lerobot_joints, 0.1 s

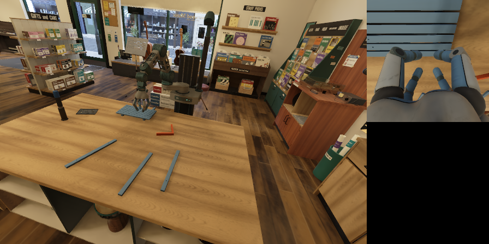R joints 58 -44 23 113 -2 39 -59, 525 -227 97, 10 0 -100, 69 72 7, 46, tips 0 -32 157, 33 0 158, 0 33 157, -33 0 157. Torso joints 559. Base. Camera 1578 340 695, -84 -16 -51, -24 96 10
{"j1.pos": 58.0, "j2.pos": -43.8, "j3.pos": 23.3, "j4.pos": 112.5, "j5.pos": -2.1, "j6.pos": 38.7, "j7.pos": -59.5, "grip.pos": 29, "thumb_x.pos": 0.0, "thumb_y.pos": -32.2, "thumb_z.pos": 157.2, "index_x.pos": 32.6, "index_y.pos": 0.0, "index_z.pos": 157.6, "middle_x.pos": 0.0, "middle_y.pos": 32.6, "middle_z.pos": 157.5, "ring_x.pos": -32.8, "ring_y.pos": 0.0, "ring_z.pos": 157.2, "t1.pos": 559.1, "forward.pos": 0.0, "left.pos": 0.0, "turn_left.pos": 0.0}

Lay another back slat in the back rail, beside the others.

{"j1.pos": 53.8, "j2.pos": -44.3, "j3.pos": 24.9, "j4.pos": 110.6, "j5.pos": -2.0, "j6.pos": 36.1, "j7.pos": -54.8, "grip.pos": 29, "thumb_x.pos": 0.0, "thumb_y.pos": -32.3, "thumb_z.pos": 157.2, "index_x.pos": 32.7, "index_y.pos": 0.0, "index_z.pos": 157.6, "middle_x.pos": 0.0, "middle_y.pos": 32.7, "middle_z.pos": 157.4, "ring_x.pos": -32.9, "ring_y.pos": 0.0, "ring_z.pos": 157.1, "t1.pos": 559.1, "forward.pos": 0.0, "left.pos": 0.0, "turn_left.pos": 0.0}
